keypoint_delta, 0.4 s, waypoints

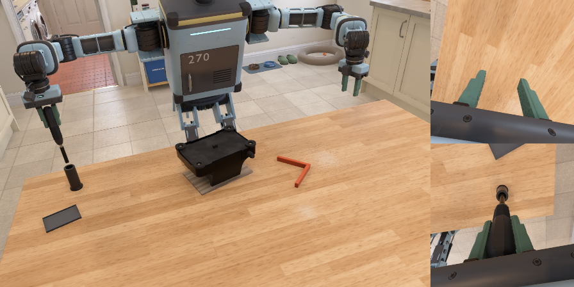R -592 508 1008, 1 100 -1, -94 0 -34, 28. L 513 598 1297, 1 100 0, 46 0 -89, 51. Base. Camera 1550, -4 53 85, 100 7 0

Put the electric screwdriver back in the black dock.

R499515499474501491527500510 L500500501500500498500501498 B500500500
